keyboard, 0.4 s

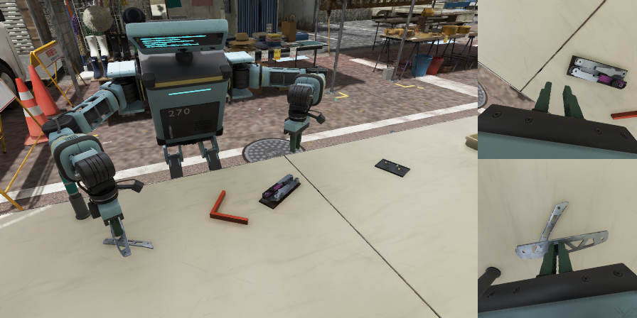R -362 568 553, 0 100 0, 55 0 -84, 6. L 203 521 923, 0 100 0, -64 0 -77, 24. Base. Camera 1413, -2 52 85, 100 3 0

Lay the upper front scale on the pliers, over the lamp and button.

R> x6 B 0 69 0.1
